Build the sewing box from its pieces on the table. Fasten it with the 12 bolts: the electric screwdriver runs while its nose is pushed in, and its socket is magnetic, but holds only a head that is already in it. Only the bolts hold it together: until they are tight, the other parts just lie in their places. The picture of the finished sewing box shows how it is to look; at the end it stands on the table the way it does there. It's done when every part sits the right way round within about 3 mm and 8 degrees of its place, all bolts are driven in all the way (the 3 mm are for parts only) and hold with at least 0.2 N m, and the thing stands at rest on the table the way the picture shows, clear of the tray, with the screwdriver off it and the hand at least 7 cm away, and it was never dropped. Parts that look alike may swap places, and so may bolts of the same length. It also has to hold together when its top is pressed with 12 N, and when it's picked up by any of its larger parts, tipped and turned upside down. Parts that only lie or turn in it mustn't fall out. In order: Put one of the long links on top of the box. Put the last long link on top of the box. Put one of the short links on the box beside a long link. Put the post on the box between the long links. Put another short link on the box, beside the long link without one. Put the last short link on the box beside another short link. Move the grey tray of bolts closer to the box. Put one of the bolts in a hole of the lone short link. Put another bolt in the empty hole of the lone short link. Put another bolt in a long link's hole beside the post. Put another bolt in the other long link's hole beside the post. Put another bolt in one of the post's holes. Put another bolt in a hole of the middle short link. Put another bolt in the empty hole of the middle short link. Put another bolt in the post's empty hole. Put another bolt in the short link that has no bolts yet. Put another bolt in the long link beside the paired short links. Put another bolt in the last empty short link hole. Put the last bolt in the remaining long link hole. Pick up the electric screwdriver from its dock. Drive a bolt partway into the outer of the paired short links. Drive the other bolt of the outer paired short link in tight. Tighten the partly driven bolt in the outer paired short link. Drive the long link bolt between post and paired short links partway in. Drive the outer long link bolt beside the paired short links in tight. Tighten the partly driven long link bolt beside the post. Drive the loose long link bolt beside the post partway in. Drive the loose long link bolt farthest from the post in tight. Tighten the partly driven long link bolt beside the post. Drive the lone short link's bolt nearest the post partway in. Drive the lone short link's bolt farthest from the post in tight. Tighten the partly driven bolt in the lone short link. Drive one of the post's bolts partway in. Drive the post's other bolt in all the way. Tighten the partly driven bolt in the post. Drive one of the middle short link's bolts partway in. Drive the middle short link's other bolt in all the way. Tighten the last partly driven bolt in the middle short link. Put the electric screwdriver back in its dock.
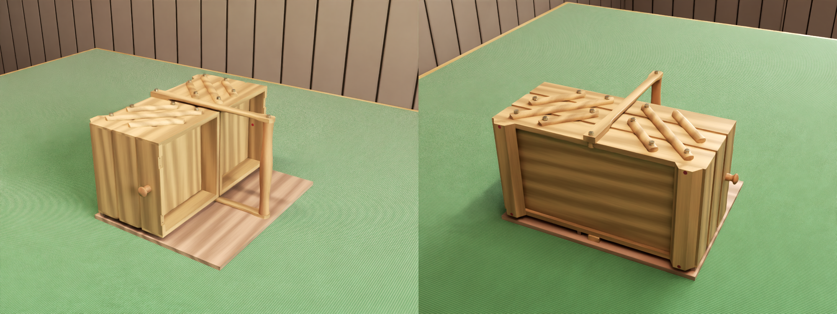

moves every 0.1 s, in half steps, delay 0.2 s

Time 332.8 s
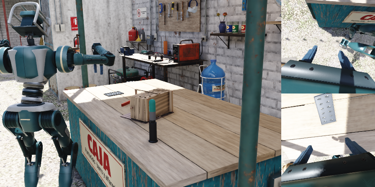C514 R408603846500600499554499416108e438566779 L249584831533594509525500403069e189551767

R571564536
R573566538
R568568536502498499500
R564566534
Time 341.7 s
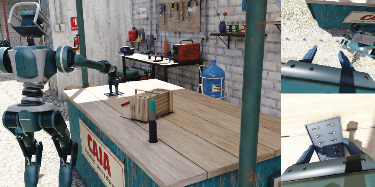C514 R434649859500600499555499416096e429580785 L249584831533594509525500403069e189551767

R475442487500496500500
R452438473500492500500
R429462458500486500500
R413486449501484502500
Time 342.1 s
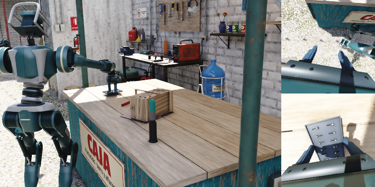C514 R429641856501600499558499418096e434577781 L249584831533594508525500403069e189551767

R403500444498484501500
R403500444498484501500
R405500442498482501500
R408498443501482502500
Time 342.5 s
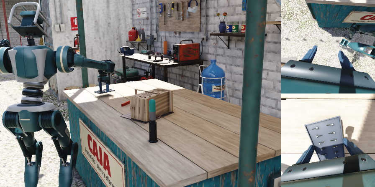C514 R410640845501600499567499425096e438579775 L249584831533594508525500403069e189551767

R405498442500484500500
R403496444500484500500
R400496446498482501500
R404496448498484501500
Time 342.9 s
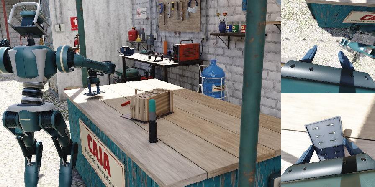C514 R390641833501600500575499434096e438581773 L249584831533594508525500403069e189551767

R413496449498486501500
R430498453500486500500
R451496465500490500500
R473494481
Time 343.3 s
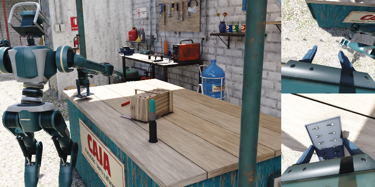C514 R373641822501600499582499443096e434585777 L249584831533594508525500403069e189551767

R488494495
hold
hold
hold
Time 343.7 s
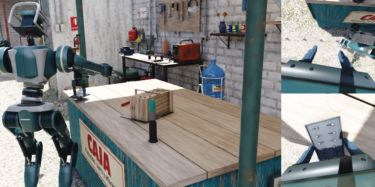C514 R369641820501600499583499444096e433586778 L249584831533594508525500403069e189551767

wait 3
B498498497
B491493485
B480485469
B469477453
B463473444
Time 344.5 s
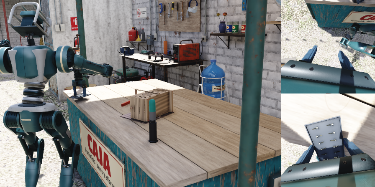C514 R373641816501600499582498442096e437586769 L253585831534594507522500402069e193551769

B461472441
R499494498 B464474445
B471479455
B481486471
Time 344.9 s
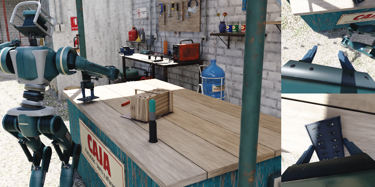C514 R396641790501600499571499430096e452586732 L280584823534594502506500400069e211551772

B492494487
R495494504500498500500 B496495491
B492489483
B484480469
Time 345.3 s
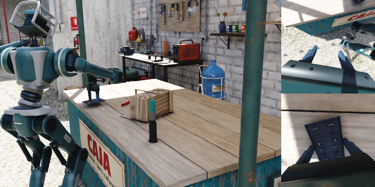C514 R405641776501600499566499425096e456586718 L292584818534594500499500400069e218551772

B478473458
B475469452
B475468451
R500494500 B476470453
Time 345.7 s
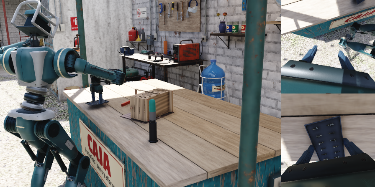C514 R417641759501600499559499419096e463586694 L308584812534594496489500401069e233551773

B479474459
B483480468
B490487480
hold
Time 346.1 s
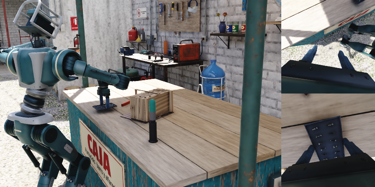C514 R432641734500600499548499412096e469586665 L331584801533594492477500403069e250551772

hold
hold
hold
hold
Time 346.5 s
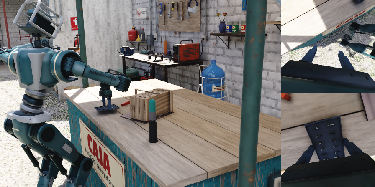C514 R434641730500600499546499411096e469586663 L335585799533594491474500403069e251551772

hold
hold
hold
hold
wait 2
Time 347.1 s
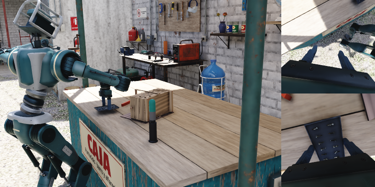C514 R434641730500600499546499411096e469586662 L335584799533594491474500403069e251551772

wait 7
R500502500
R501512502
R501522502
R503524503
R501520502
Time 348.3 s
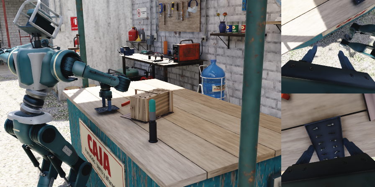C514 R434645730500600499546499411096e469587662 L335584799533594491474500403069e251551772

R501510502
R500504500
R502504499
R499502498
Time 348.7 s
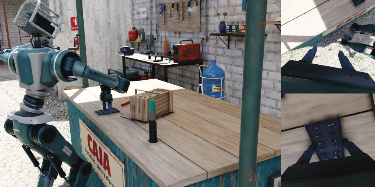C514 R435649731500600499546499411096e468588662 L335584799533594491474500403069e251551772

hold
hold
hold
hold
hold
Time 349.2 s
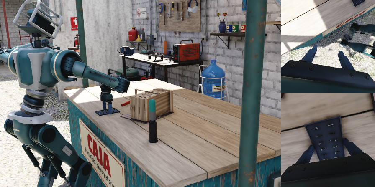C514 R435649731500600499546499411096e468588662 L334584799533594491474500403069e251551772

hold
hold
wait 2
R499508498500500500514
hold
